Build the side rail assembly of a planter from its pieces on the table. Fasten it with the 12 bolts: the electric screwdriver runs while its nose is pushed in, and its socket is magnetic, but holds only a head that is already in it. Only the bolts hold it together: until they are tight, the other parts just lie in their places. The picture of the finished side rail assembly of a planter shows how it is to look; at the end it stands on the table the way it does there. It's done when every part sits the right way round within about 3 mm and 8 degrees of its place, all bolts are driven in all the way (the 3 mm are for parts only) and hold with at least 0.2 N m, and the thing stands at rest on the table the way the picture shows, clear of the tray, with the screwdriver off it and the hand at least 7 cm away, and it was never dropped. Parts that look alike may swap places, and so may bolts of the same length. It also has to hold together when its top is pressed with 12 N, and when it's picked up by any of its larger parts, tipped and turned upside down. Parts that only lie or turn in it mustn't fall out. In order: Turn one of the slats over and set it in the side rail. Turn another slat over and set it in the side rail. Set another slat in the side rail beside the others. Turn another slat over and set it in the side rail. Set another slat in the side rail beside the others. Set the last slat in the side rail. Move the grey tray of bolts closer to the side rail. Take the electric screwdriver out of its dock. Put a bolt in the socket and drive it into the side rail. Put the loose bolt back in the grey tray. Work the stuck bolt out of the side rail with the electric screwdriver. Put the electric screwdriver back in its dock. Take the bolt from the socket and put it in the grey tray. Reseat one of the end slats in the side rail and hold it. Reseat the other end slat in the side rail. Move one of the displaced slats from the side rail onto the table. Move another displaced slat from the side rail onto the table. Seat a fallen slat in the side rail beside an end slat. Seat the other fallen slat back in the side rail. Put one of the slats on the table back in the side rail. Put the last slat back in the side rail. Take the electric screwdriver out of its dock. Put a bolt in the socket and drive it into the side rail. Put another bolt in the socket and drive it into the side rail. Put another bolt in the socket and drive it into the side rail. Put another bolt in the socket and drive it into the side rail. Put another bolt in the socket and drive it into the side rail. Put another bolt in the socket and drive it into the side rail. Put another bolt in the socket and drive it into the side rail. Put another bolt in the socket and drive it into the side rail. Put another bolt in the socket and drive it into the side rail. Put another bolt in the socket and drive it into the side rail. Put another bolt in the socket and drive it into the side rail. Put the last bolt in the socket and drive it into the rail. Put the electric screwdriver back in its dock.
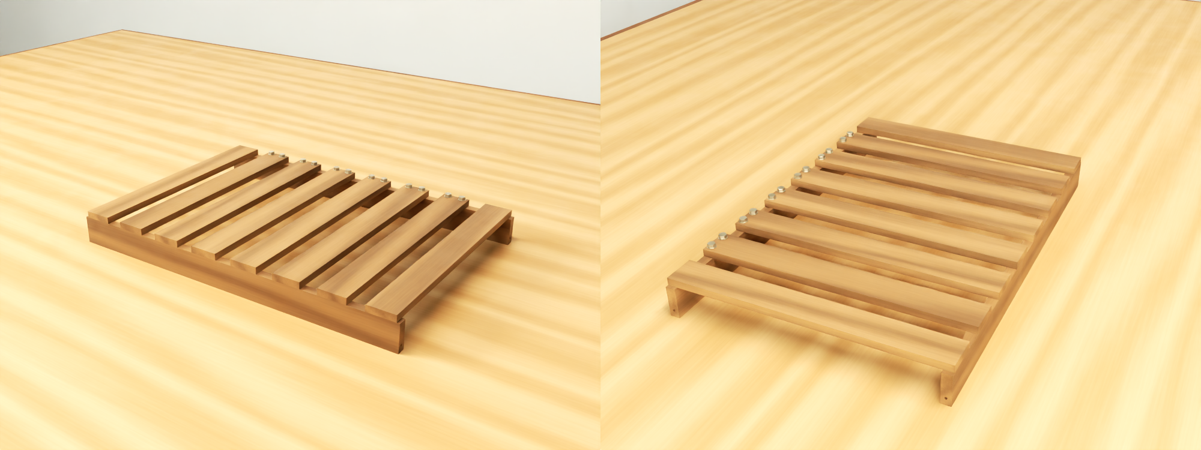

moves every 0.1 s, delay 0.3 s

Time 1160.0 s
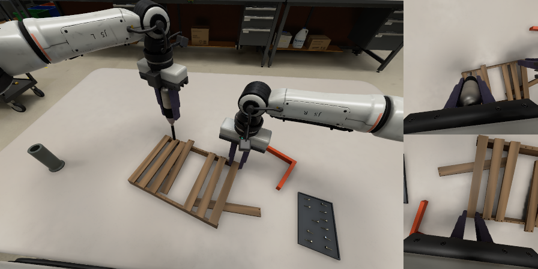C548 R528621324500600499410500544024e593542286 L473591350502600502587499450036e414526303 E506548

hold
hold
hold
hold
hold
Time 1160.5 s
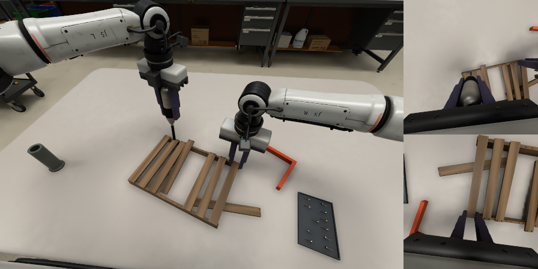C548 R528621324500600499410500544024e593542286 L473591350502600502587499450036e414526303 E506548

hold
hold
hold
hold
hold
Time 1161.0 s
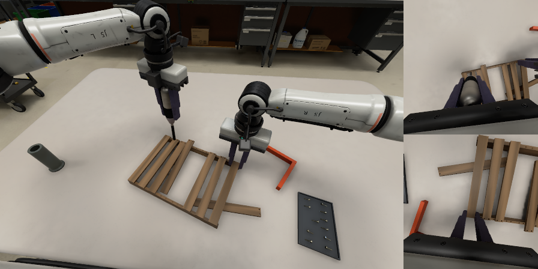C548 R528621324500600499410500544024e593542286 L473591350502600502587499450036e414526303 E506548

hold
hold
hold
hold
hold
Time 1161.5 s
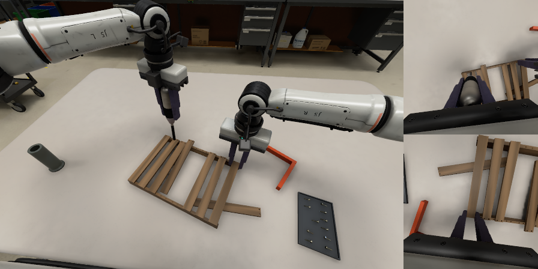C548 R528621324500600499410500544024e593542286 L473591350502600502587499450036e414526303 E506548

hold
hold
hold
hold
hold
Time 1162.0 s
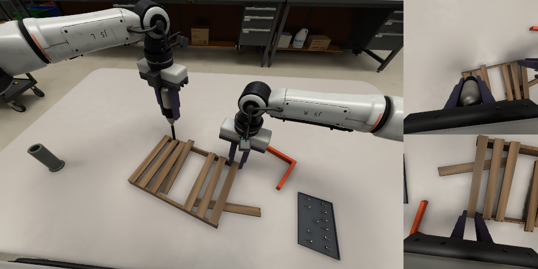C548 R528621324500600499410500544024e593542286 L473591350502600502587499450036e414526303 E506548

hold
hold
hold
hold
hold
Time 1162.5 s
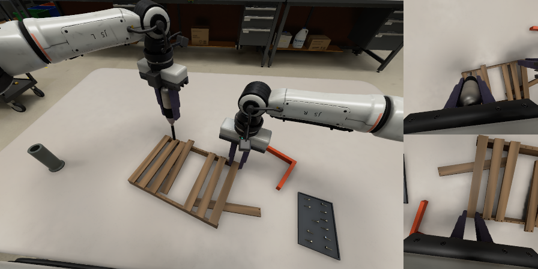C548 R528621324500600499410500544024e593542286 L473591350502600502587500450036e414526303 E506548

hold
hold
hold
hold
hold
